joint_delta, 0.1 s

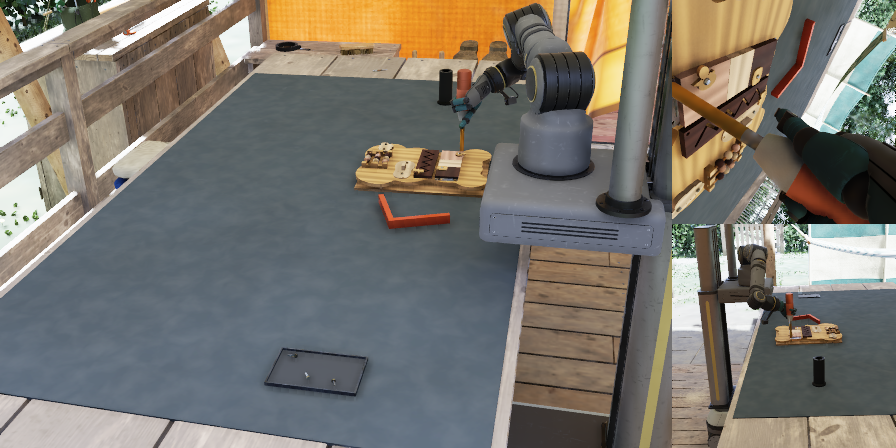R joints 71 76 -20 52 79 102 147, 324 -442 135, 91 -13 -39, 12 99 -6, 0, tips 58 79 66, 17 26 67, 4 21 56. Torso joints 587. Base. Camera 55 1507 831, 25 -85 -46, -97 -26 -4

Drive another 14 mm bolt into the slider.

R499491498503498503506500t497501502i501499493m501503495 B500500500
